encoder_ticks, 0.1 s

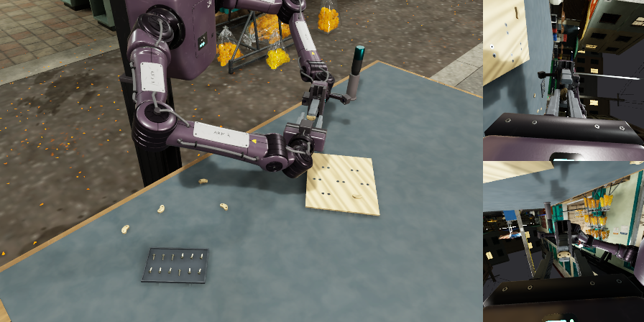R joints 54 62 -74 87 -17 64 53, 514 -140 160, 1 100 0, -100 1 1, 41. L joints 76 30 -111 85 23 34 -12, 513 -120 157, 0 -100 0, 1 0 100, 13. Torso joints 642. Base. Camera 617 -1091 772, -24 73 -64, 95 31 -1
2663,2748,1201,3038,1858,2777,2651,41,2908,2387,783,3016,2305,2440,1913,13,642,0,0,2048

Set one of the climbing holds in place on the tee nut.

2669,2750,1198,3040,1854,2774,2648,39,2908,2387,783,3016,2305,2440,1913,11,642,0,0,2048
